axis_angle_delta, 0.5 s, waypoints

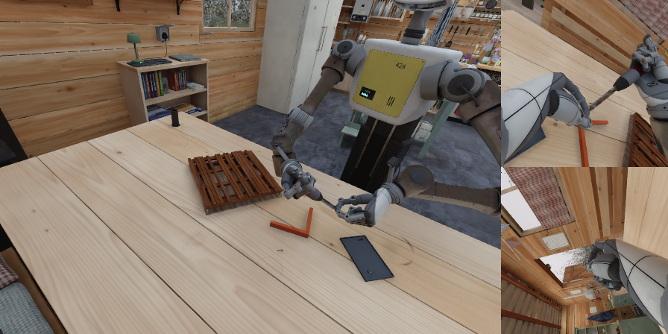R 723 225 311, -6 70 71, 84 42 -35, 0, tips 25 83 119, 25 83 98, 6 40 70, -12 35 65. L 586 239 137, 48 -74 -47, -75 -62 21, 0, tips 19 -46 123, 21 -57 123, 7 -49 67, -11 -46 61. Base. Camera 1104 475 605, -50 -65 -57, -83 55 9

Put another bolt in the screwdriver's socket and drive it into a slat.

right position: 0.0 0.0 0.0; rotation: 0.01 0.98 -0.19 0.3; gripper: 0.0; thumb: 0.3 1.3 -1.1; index: -0.1 -0.5 -0.1; middle: 0.0 0.2 -0.3; ring: 0.0 0.3 -0.3
left position: 0.3 0.1 0.1; rotation: -0.31 0.70 0.64 1.5; thumb: 0.1 -0.8 -0.3; index: 0.1 0.9 -0.5; middle: 0.0 0.0 0.0; ring: 0.0 0.1 0.1
base: 0.0 0.0 0.0
